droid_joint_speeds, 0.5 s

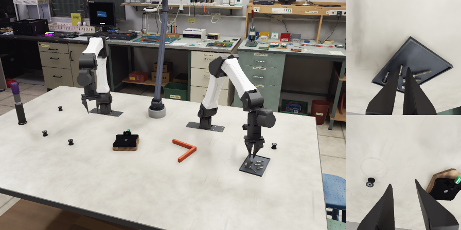R joints 19 -2 104 67 86 -19, 315 -216 128, 16 13 -98, -61 79 0, 40. L joints -47 19 104 41 81 -31, 318 572 25, 30 9 -95, -25 97 2, 13. Camera 1578 656 777, -86 -30 -41, -33 94 -1

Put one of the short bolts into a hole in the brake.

[0.00, 0.00, 0.00, 0.00, 0.00, 0.00, 0.46, 0.01, 0.03, 0.03, -0.07, 0.00, 0.00, 0.88]
